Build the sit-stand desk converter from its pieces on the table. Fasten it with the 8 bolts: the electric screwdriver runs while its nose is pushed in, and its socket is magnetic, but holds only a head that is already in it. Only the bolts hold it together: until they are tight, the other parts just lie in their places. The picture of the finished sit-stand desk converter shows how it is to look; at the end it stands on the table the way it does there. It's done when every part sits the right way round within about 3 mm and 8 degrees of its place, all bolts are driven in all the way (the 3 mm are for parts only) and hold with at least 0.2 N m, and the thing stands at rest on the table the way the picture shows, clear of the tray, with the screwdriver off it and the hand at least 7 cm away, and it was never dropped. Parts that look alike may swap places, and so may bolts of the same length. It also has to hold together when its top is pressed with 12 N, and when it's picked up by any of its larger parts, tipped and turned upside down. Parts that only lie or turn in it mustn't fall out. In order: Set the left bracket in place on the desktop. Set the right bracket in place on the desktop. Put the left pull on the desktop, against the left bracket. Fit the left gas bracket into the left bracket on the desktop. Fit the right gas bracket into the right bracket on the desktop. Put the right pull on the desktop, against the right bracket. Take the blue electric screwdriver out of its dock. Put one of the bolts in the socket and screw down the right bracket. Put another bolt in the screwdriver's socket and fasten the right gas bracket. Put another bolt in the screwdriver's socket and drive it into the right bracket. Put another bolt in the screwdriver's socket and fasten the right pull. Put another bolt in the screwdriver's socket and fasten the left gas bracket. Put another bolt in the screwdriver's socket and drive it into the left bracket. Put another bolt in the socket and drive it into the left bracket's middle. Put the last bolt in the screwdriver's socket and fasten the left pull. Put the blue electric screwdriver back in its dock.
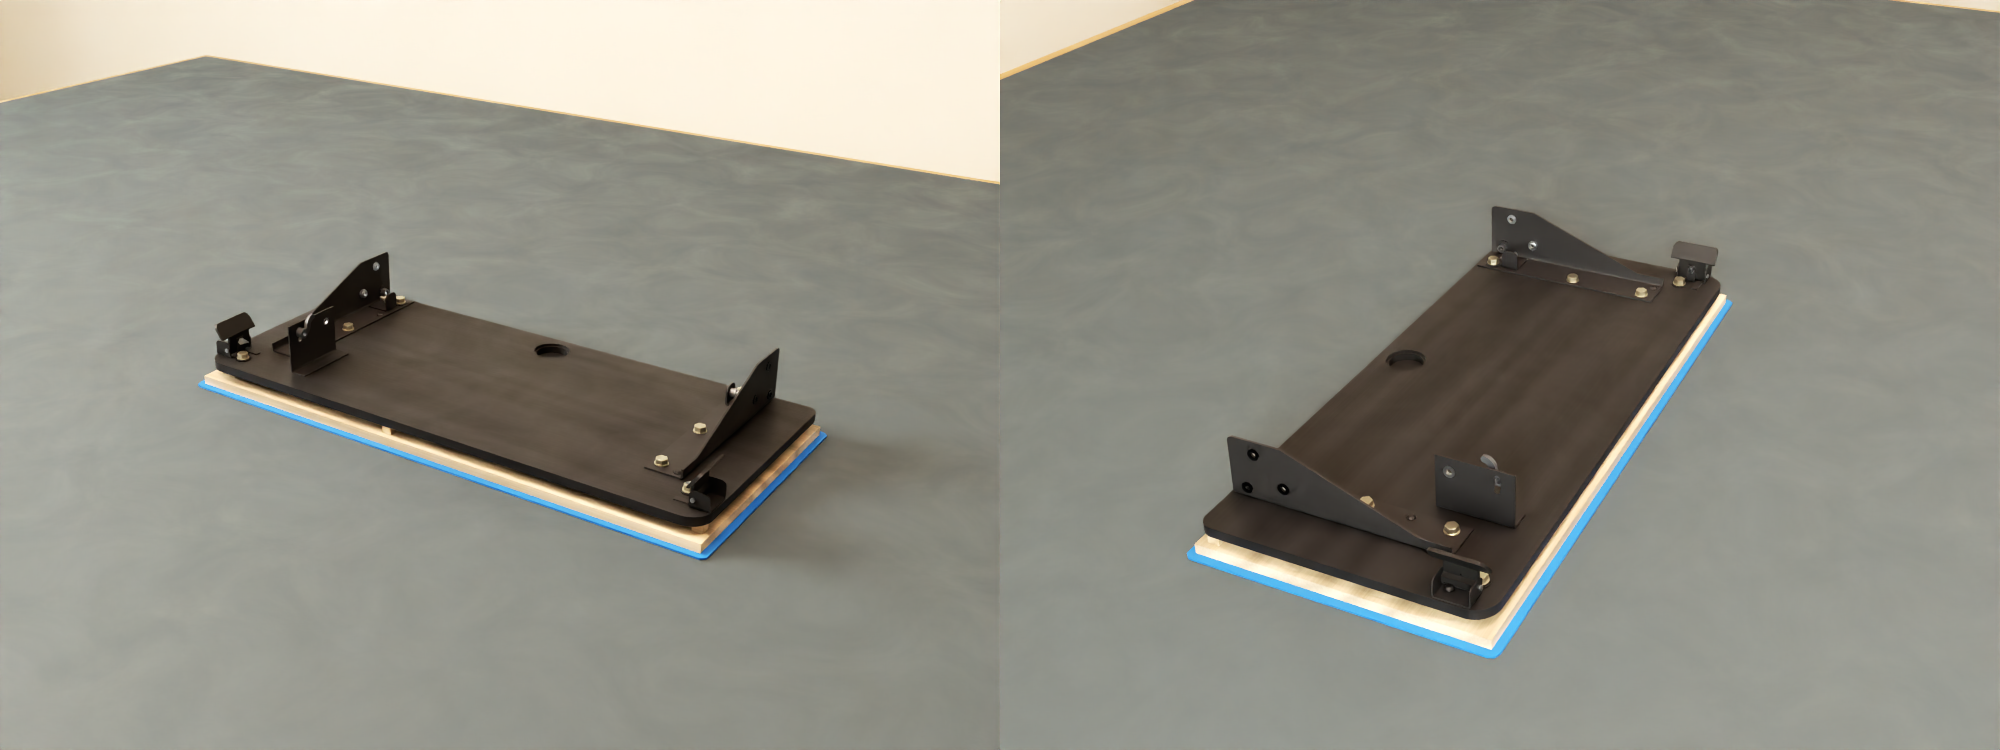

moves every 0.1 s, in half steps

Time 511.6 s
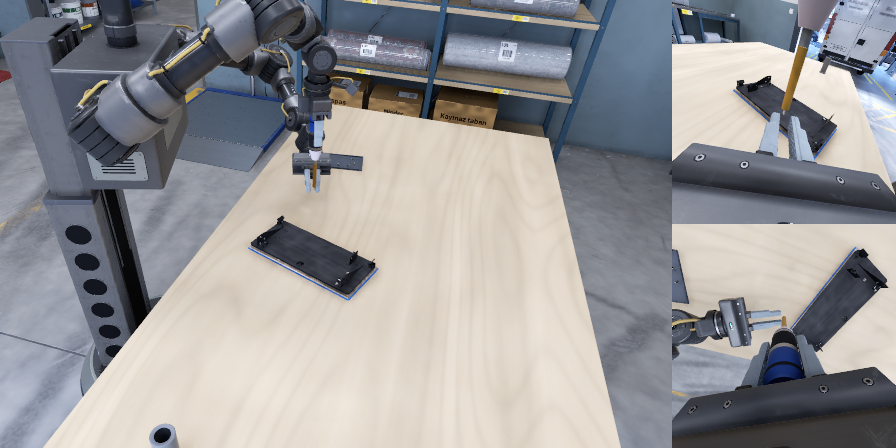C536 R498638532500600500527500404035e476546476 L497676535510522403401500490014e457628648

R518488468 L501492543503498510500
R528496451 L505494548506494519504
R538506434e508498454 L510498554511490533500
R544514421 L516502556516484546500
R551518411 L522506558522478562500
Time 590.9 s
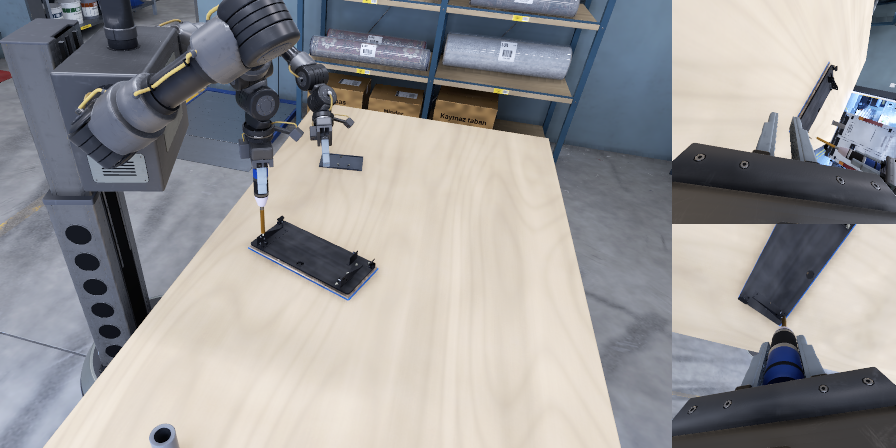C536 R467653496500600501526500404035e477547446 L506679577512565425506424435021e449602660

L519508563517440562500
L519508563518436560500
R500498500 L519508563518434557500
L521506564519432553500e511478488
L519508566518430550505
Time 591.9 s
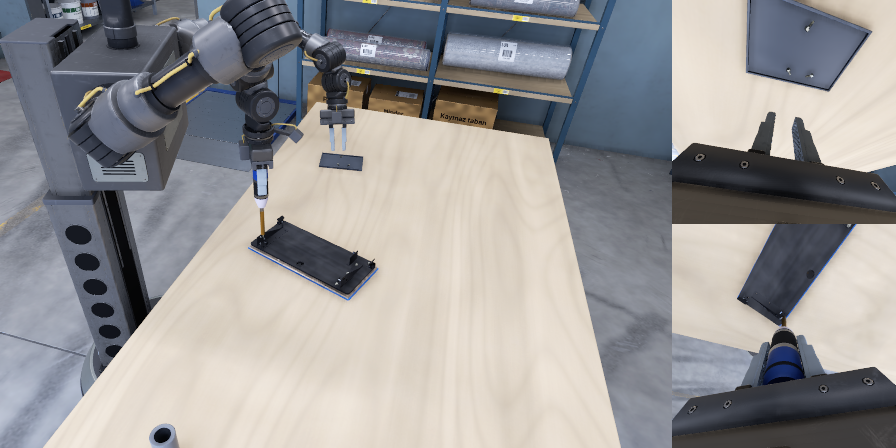C536 R467653496500600500526500404035e478547446 L515683609509592462600492503025e454595656

L509526531510460517500
L503536520507474510504
L503542510504488505500
L502540504
R500498500 L499536502
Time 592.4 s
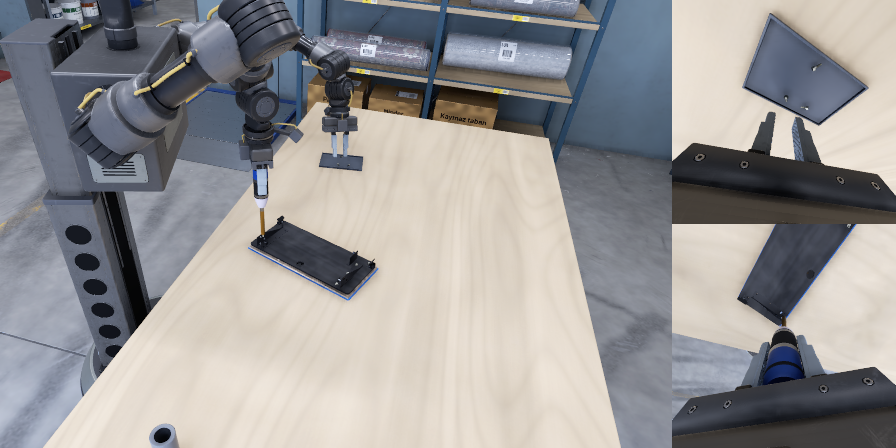C536 R467653496500600500526500404035e477547446 L516692614507595469597501523025e457599653

L500526500501500498504
L500518500500500500504
L500508500500500500497
hold
hold
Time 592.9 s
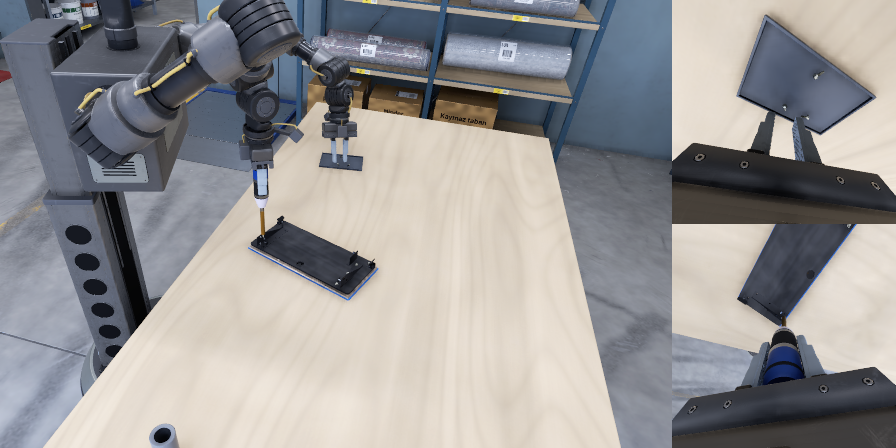C536 R467653496500600500526500404035e477547446 L516696614507595469597500523026e458602653

L500500500
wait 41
L498500499500500500495
R500502500 L498502499500502500500
R498508499 L498506499500504500485
R498516499 L500510497500506500500
R501522498 L500514497500506500500
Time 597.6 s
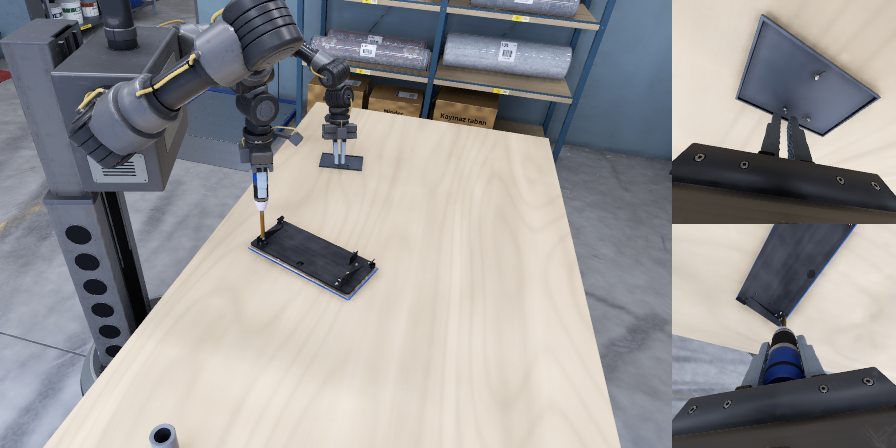C536 R467656496500600500526500404035e478549447 L516698614506595469598500520011e458603652

R501524498 L501514498
R500522497 L500512500
R498514499
R498508499 L497504500500500500489
R498504499
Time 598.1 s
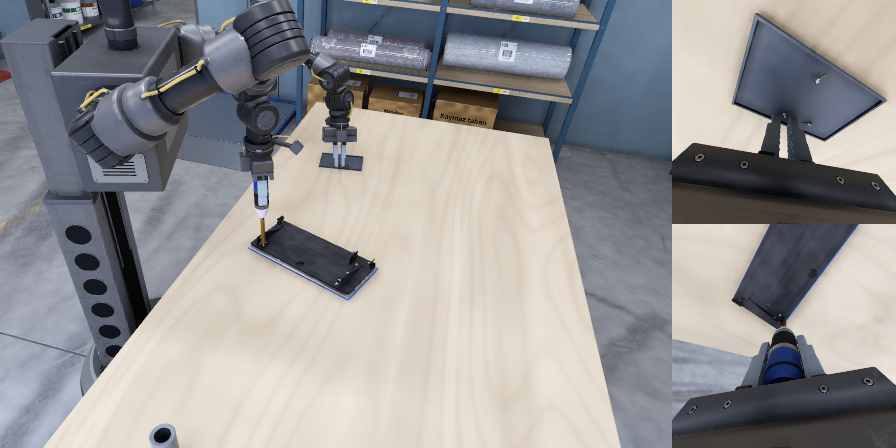C536 R467660496500600500526500404035e481553449 L516700613506595468598500519011e459604651

R500504500
hold
R500500500
L500500503
L501500508
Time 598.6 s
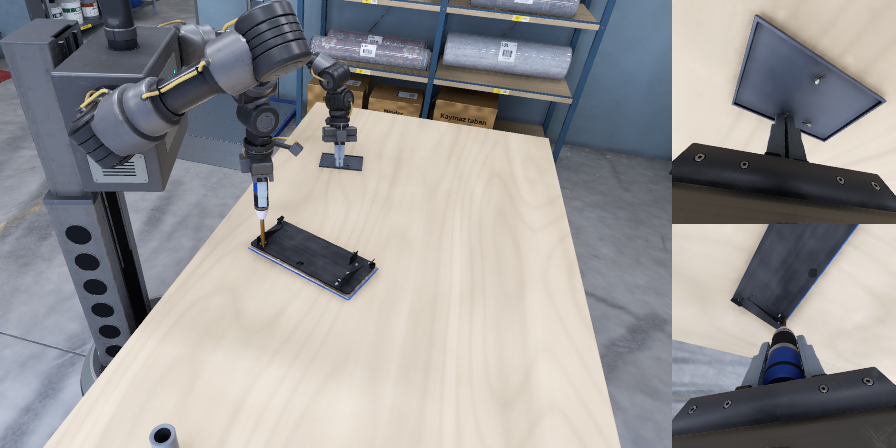C536 R467661496500600500526500404035e482554449 L516700614506595468598500519002e459604651

R500498500 L502500511
L500500510500500500515
L501498506501500498507
hold
L500500500500500500500
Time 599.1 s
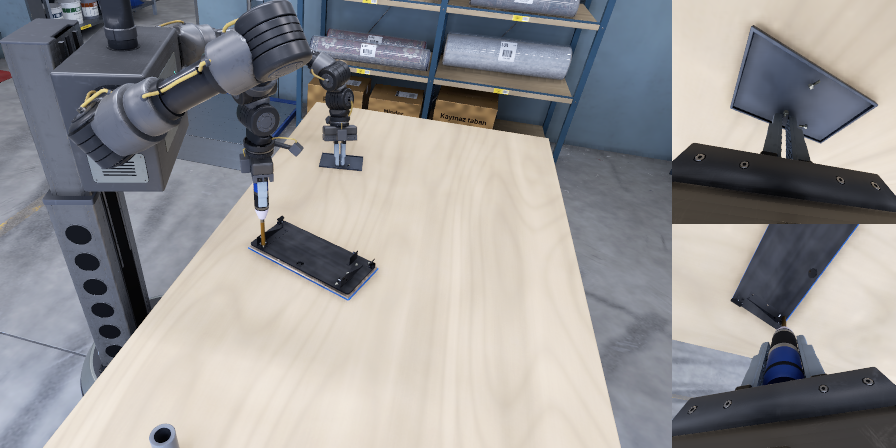C536 R467661496500600500526500404035e482554449 L516700615506595469598500519007e458604652

L500500500502500501500
R500498500 L498502499508500503500
L498500499516500502500
L498502499526500504500e530478465
Re498496503 L500502500535500506500
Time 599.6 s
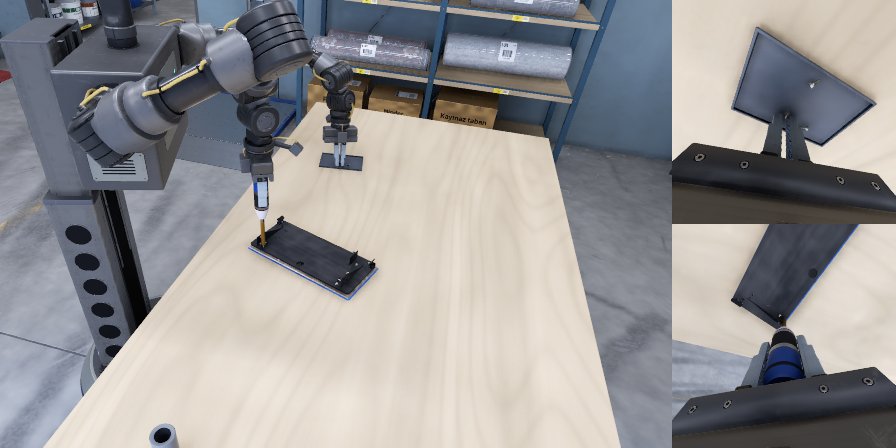C536 R467661496500600500526500404035e482554449 L516700616503598482598500519007e462602648

L502502501537500507500
L499504502530500507500e535488448
L500502500518500503500
L499504502509500501500
hold
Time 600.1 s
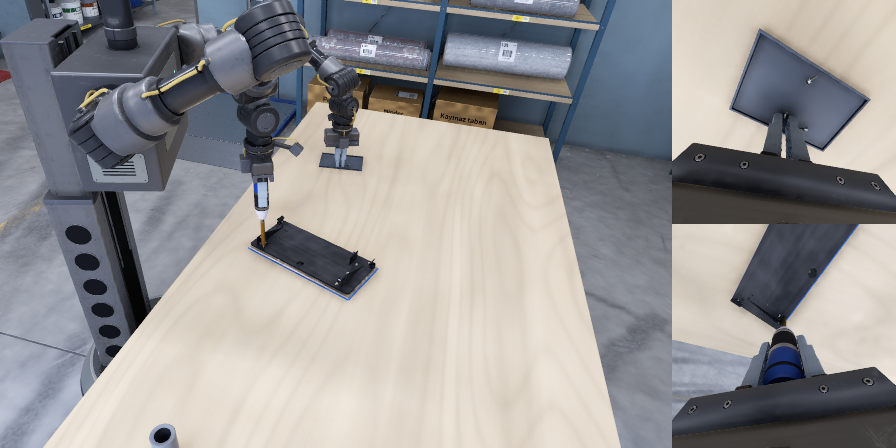C536 R467661496500600500526500404035e482553449 L516701616500600501598500519007e469599638

hold
L497502500500500500493
hold
hold
hold
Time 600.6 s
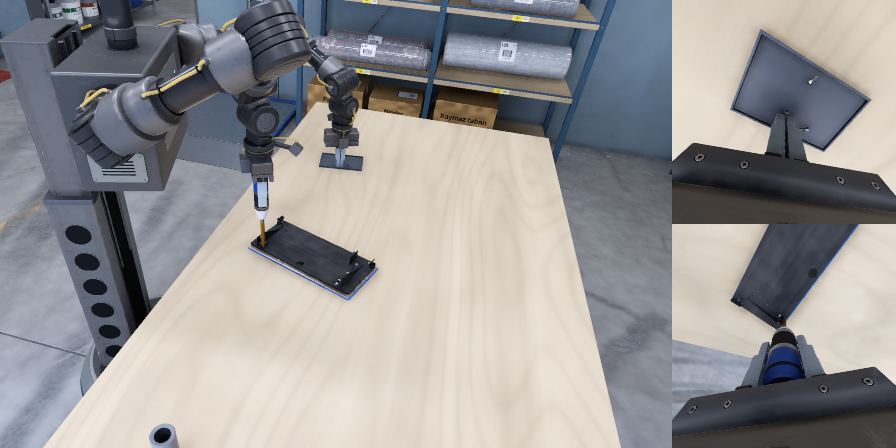C536 R467661496500600500526500404035e482553449 L516701616500600501598500519002e469599638

hold
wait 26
R500500500
R500502500
R499506502
R499506502
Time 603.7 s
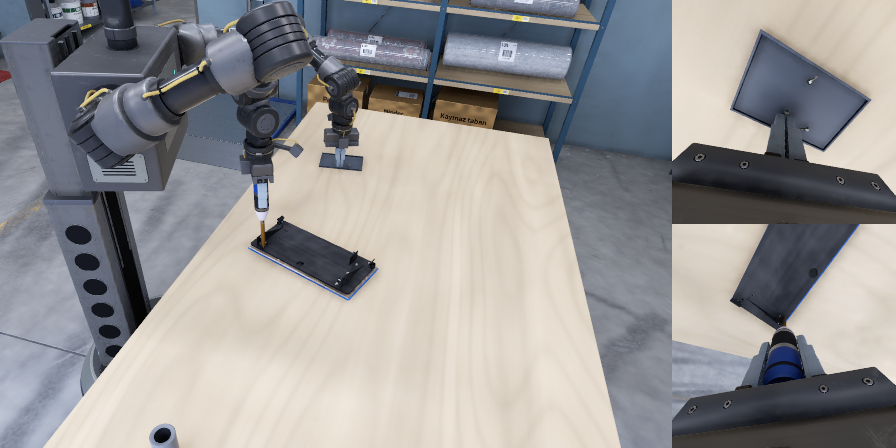C536 R467662496500600500526500404035e482554450 L516701616500600501598500519002e469599638

R500504500
R500506500
hold
hold
R500504500
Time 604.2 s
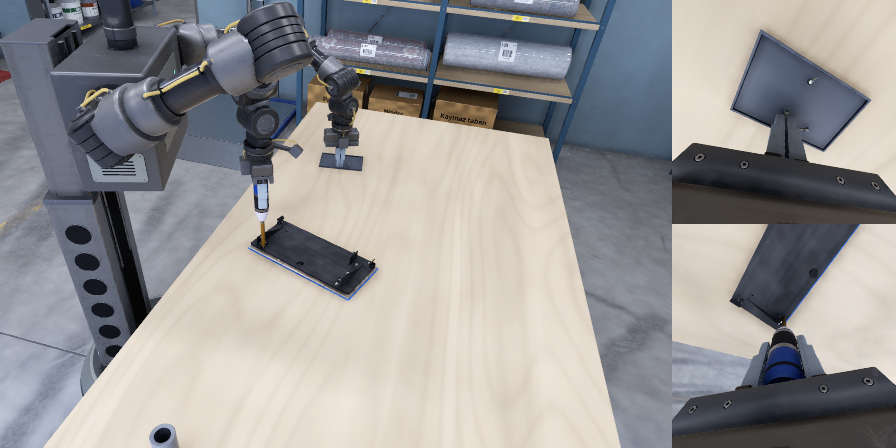C536 R467663496501600500526500404035e483555450 L516701616500600501598500519002e469599638

hold
hold
hold
hold
hold
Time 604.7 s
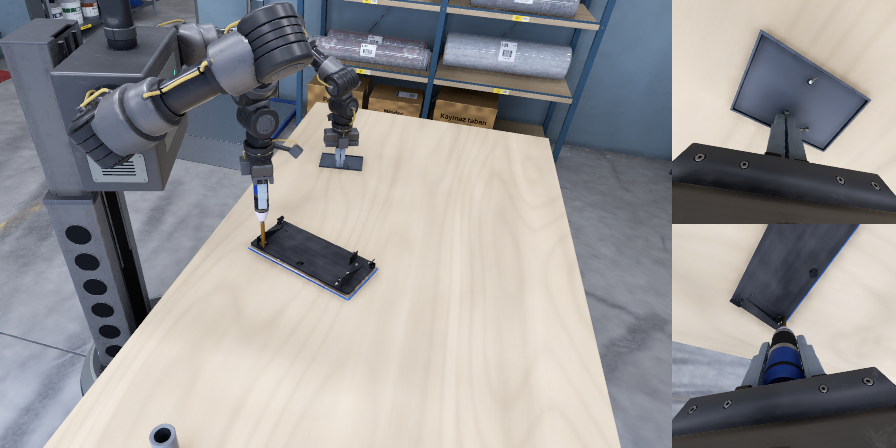C536 R467663496501600500526500404035e483555450 L516701616500600501598500519002e469599638

hold
hold
hold
hold
hold
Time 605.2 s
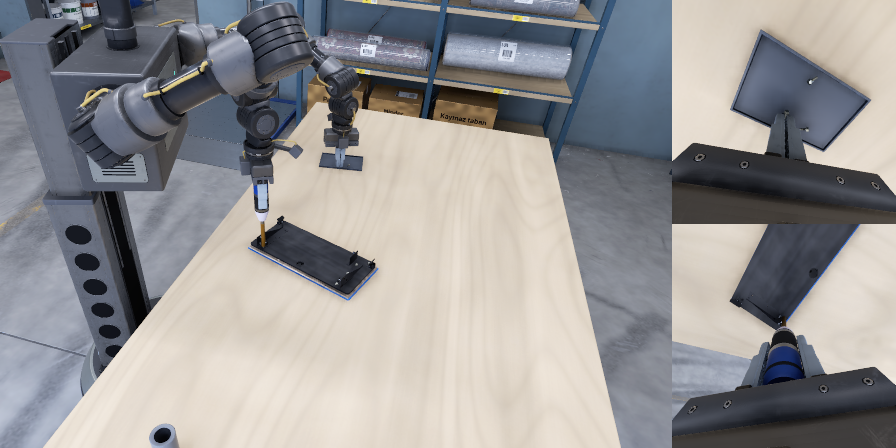C536 R467663496501600500526500404035e483555450 L516701616500600501598500519002e469599638

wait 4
L500500500
L500496500
R500504500 L500488500
L501478498
L501468498
L501460498
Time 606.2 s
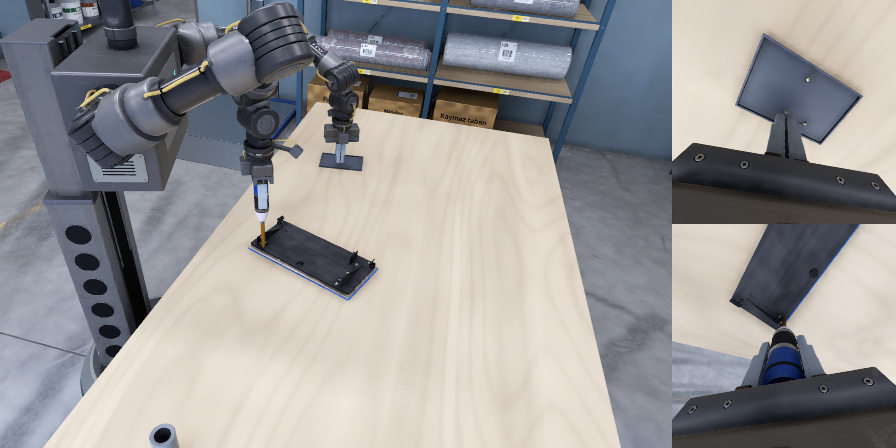C536 R467663496500600500526500404035e483555450 L516696616500600501598500519002e468596639

L500456500
R500504500 L501456498499502502500
L497460493496512499500
R501506498 L496466482491522499500
L491474471485536497500
